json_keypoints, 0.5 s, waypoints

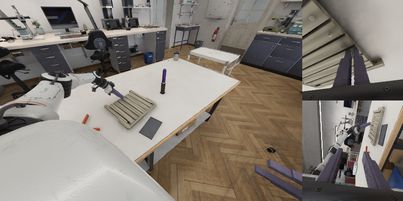R 433 -177 980, 0 100 0, 1 0 -100, 46. L 492 650 806, 48 -24 -85, 44 90 0, 6. Base. Head 38 42. Camera 135 52 1352, 58 46 -67, 62 -78 0
{"right": {"points": [433.0, -296.7, 979.7, 432.6, -176.7, 1012.6, 432.9, -176.8, 946.6]}, "left": {"points": [434.3, 678.1, 907.0, 497.6, 661.6, 805.5, 486.1, 638.2, 805.6]}, "base": [0.0, 0.0, 0.000], "head": [0.670, 0.736]}

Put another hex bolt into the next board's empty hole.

{"left": {"points": [434.3, 678.1, 906.5, 500.9, 668.4, 805.1, 482.8, 631.5, 805.1]}, "base": [0.0, 0.0, 0.001], "head": [0.673, 0.736]}
